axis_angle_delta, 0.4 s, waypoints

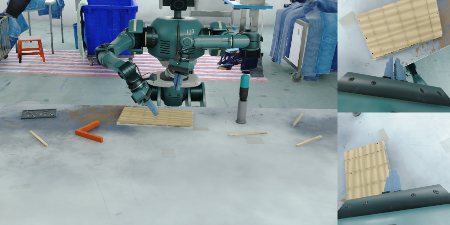R 632 -111 71, 8 57 -82, 99 -14 0, 0. L 430 -16 116, 22 -18 -96, -61 -79 1, 6. Base. Camera 2323 -132 705, -94 4 -35, 3 100 3

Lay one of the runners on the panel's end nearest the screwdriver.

right position: 0.0 0.0 0.0
left position: 2.0 11.2 6.8; rotation: 0.48 0.79 0.38 3.8; gripper: 1.1
